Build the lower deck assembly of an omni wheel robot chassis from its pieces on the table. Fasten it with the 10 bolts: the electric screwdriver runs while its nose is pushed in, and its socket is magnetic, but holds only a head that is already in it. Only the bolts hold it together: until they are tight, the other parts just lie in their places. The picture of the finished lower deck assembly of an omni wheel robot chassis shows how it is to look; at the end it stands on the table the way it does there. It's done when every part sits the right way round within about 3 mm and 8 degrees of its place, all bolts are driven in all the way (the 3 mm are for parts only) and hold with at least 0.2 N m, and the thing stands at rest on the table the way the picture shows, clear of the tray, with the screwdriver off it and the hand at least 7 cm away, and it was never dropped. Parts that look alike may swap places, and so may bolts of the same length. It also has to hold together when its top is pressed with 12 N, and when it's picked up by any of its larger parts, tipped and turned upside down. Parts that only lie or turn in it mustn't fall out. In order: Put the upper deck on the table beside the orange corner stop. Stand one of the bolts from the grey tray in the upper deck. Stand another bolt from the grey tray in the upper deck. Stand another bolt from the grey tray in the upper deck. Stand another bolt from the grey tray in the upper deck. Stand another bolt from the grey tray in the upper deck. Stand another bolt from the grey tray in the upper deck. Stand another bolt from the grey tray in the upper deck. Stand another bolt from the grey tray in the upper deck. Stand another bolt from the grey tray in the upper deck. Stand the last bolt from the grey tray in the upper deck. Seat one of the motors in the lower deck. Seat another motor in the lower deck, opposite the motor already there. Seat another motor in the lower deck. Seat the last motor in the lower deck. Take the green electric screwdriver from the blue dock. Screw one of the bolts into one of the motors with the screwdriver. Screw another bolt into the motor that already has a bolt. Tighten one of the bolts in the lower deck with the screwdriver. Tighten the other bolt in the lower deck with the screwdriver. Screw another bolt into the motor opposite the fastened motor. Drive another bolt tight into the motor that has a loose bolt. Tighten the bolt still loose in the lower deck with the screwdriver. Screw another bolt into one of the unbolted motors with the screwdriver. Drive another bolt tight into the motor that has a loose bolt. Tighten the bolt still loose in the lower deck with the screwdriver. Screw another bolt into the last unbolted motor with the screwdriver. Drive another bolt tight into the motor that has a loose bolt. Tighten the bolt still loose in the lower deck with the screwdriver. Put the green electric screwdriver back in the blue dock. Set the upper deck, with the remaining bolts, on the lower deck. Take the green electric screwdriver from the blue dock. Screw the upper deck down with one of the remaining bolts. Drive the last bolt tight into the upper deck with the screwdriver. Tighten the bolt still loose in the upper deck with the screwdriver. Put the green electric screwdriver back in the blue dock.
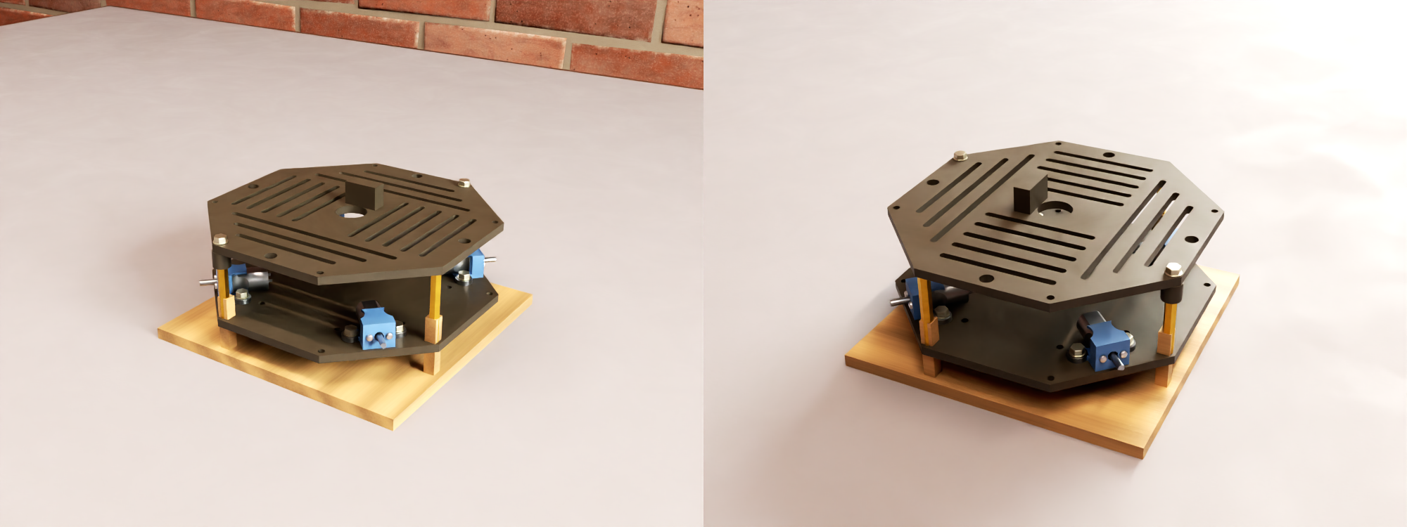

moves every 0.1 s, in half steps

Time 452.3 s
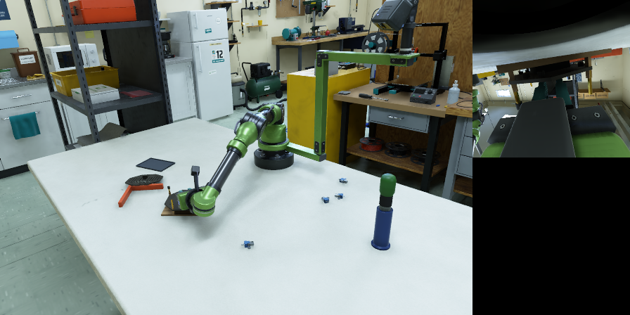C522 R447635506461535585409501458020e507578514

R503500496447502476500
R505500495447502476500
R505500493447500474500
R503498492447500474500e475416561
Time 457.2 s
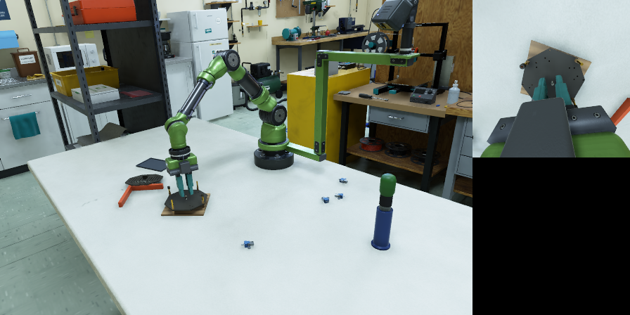C522 R449634503504600492409500458020e488534557

R500512500
R502518500
R502512500
R500504500
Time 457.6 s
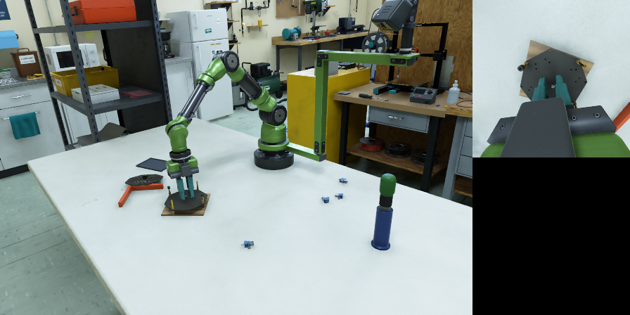C522 R449637503504600492409500458020e487535556

hold
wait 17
R500500500500500500494
hold
hold
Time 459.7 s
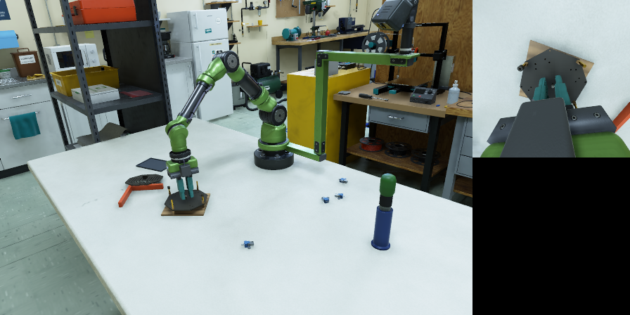C522 R449637503504600492409500458014e487535556

hold
R500500500500500500495
hold
R500500500500500500497
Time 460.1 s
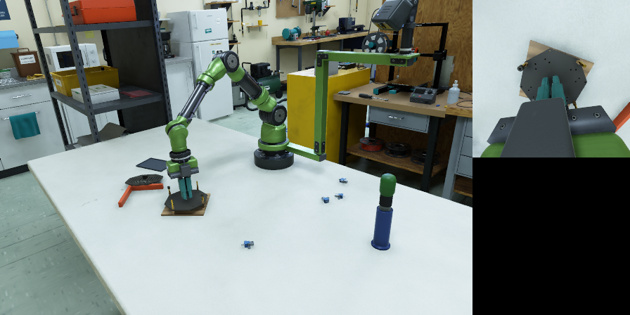C522 R449637503504600492409500458006e487535556

hold
hold
hold
R500500500500500500497
hold
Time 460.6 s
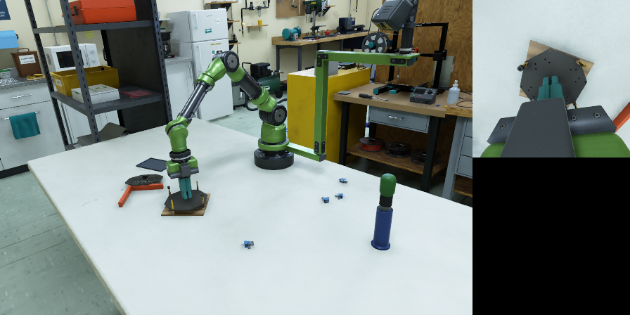C522 R449637503504600492409500458005e487535556

hold
R500500500500500500504
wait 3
R500498500
R498480500500506500500
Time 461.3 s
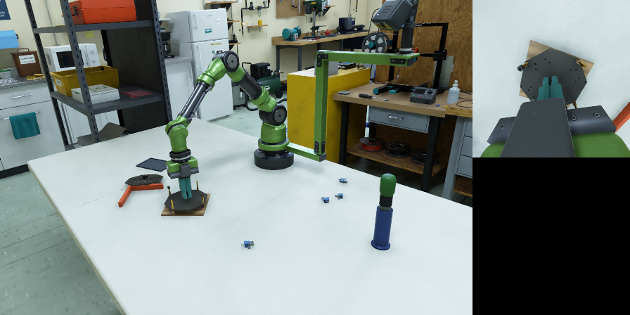C522 R449637503504600492409500458005e487535556

R494458503500514500500
R480448511500532498500
R464450523500550498500
R449464535498560498500
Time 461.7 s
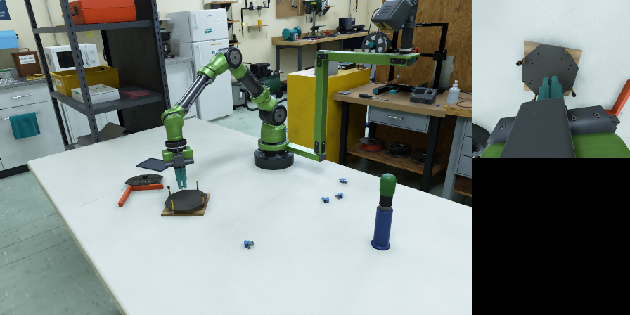C522 R445627505503600491402501480005e490531559

R438482542498560500500
R433496545498560498500
R435500547498560498500
R433500547498560498500
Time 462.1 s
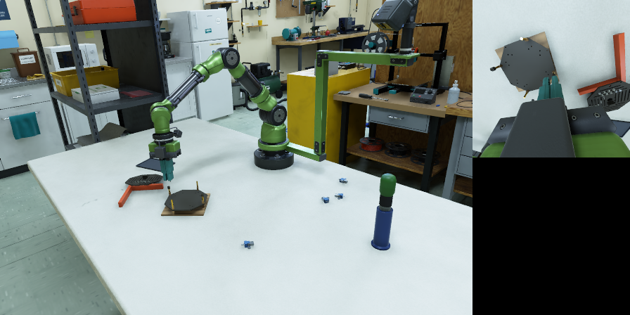C522 R431625515500599489403502525005e488532561

R431502545496560497500
R431502545496560497500
R431500547496560497500
R433500545494560497500
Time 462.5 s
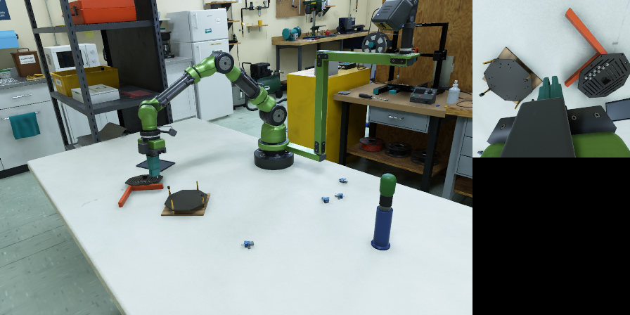C522 R417625525497599488424506565005e482536562

R433500545494560497500
R433500545494560497500
R435502545495560495500
R435502545495558495500
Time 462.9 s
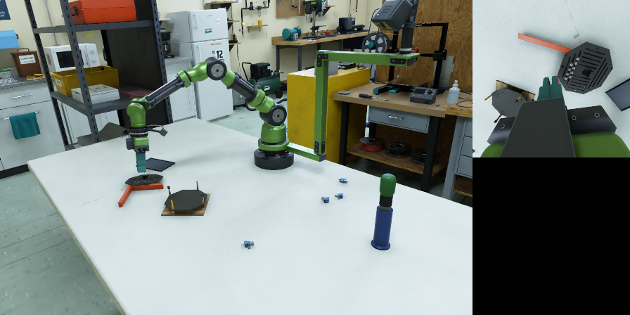C522 R402625535494599486461511591005e476541564

R437506544495558495500
R449524535494548497500
R464542523494536499500
R480546513496520499500
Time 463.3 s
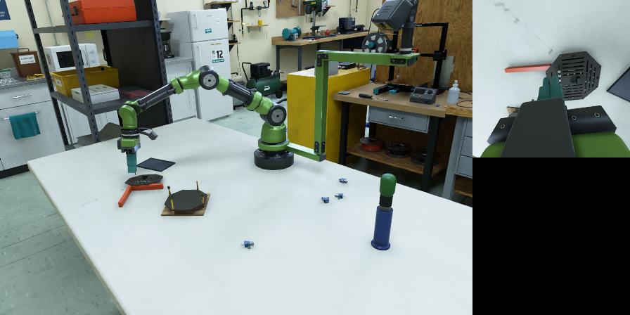C522 R391630543491598484496516599005e469549565

R491538505500508500500
R498524502
hold
R500500500
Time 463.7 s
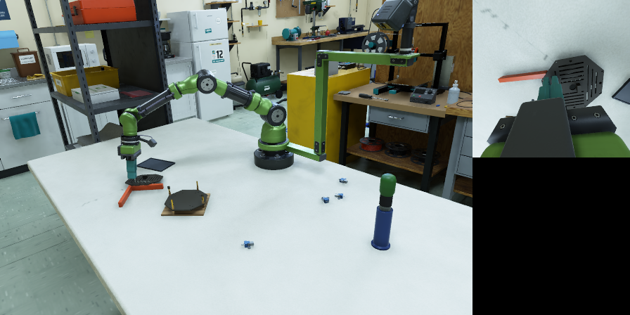C522 R390636544491598484500516599005e467552565

hold
hold
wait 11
R500506500
R498514498
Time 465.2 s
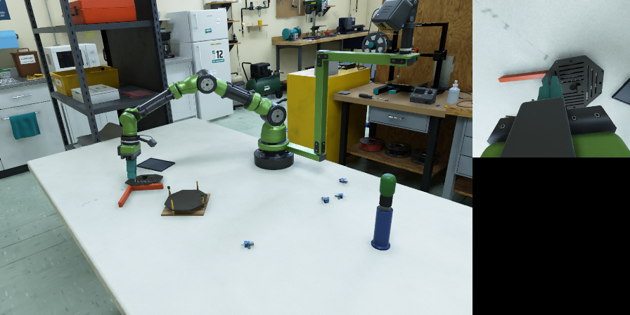C522 R390636544491598484499516599005e467552565

R500518498
hold
R500506500
hold
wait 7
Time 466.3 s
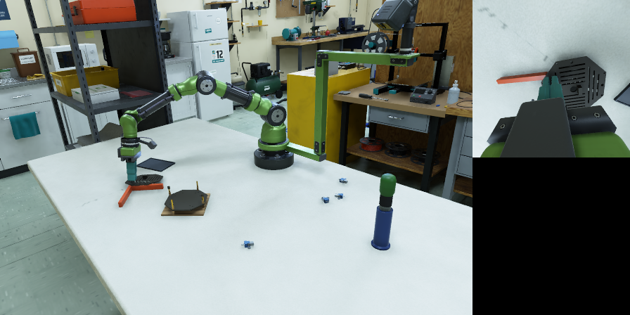C522 R390637543491598484499516599005e467553565

R501504504
hold
R499504504
hold
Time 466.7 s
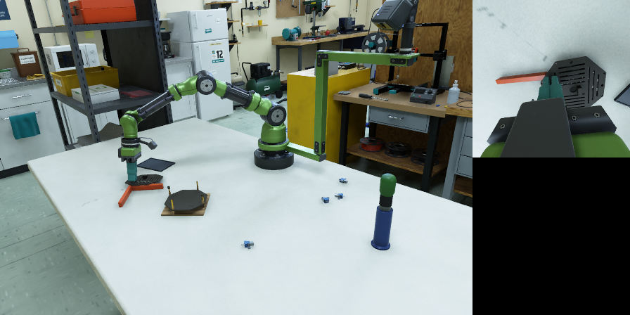C522 R390638544491598484499516599005e467553565

hold
hold
hold
hold
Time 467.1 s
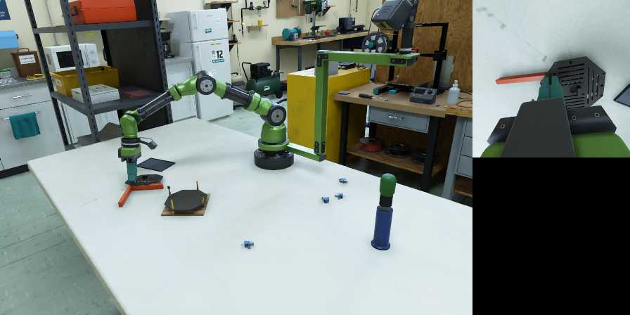C522 R390638544491598484499516599005e467553565

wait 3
R500504500
R500508498
R501510496
hold
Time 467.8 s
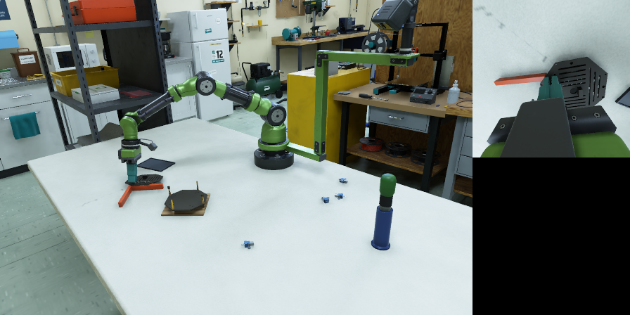C522 R390639543491598484499516599005e467553565

hold
hold
hold
hold
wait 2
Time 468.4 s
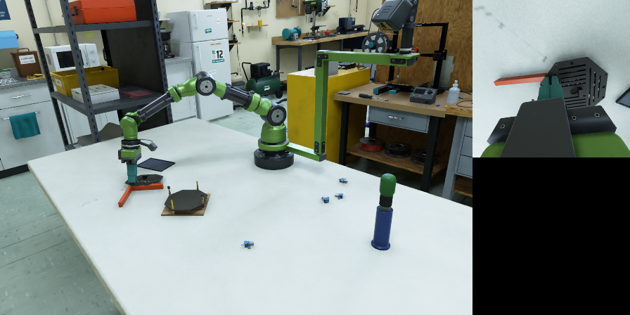C522 R390639543491598484499516599005e467554565

hold
R500500500500500500515
R500500500500500500509
hold
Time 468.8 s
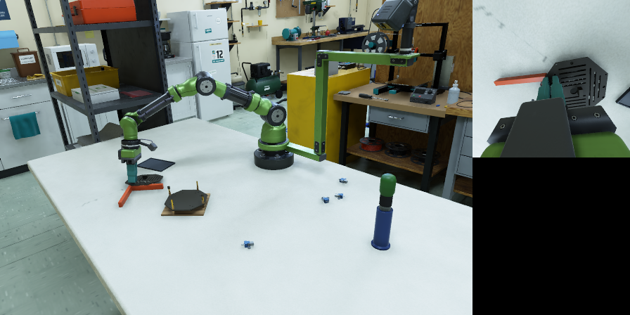C522 R390639543491598484499516599014e467554565

hold
hold
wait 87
R500498498
R506488487
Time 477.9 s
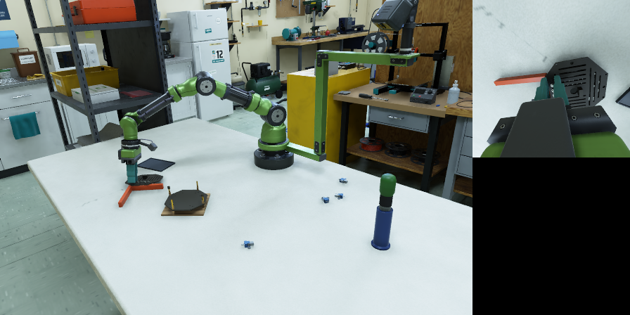C522 R390639543491598484499516599014e467553565

R514476474500498500506
R525480449502478502500
R536490428505454505500
R542498417509442507500
